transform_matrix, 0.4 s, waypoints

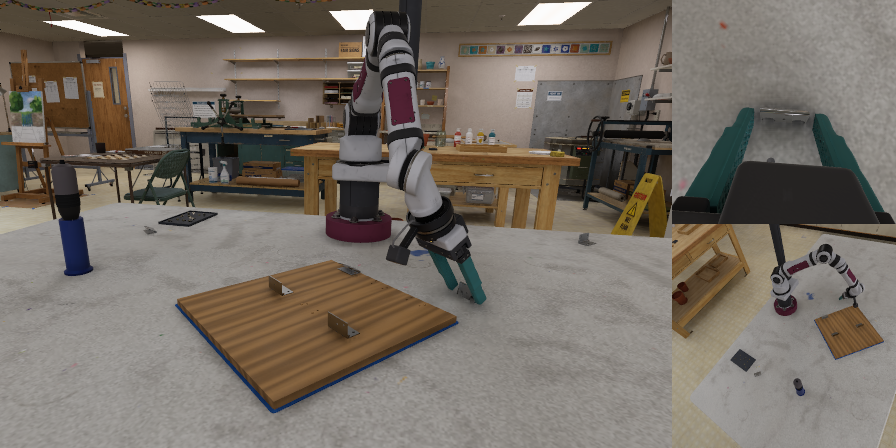R 350 235 19, -35 41 -84, 77 64 0, 52. Camera 1015 151 295, -95 -20 -26, -21 98 2
matrix: -0.539 0.766 -0.351 0.350 0.645 0.643 0.413 0.235 0.542 -0.004 -0.840 0.019; gripper: 0.052

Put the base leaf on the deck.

matrix: -0.538 0.767 -0.351 0.350 0.646 0.642 0.413 0.235 0.541 -0.005 -0.841 0.017; gripper: 0.048
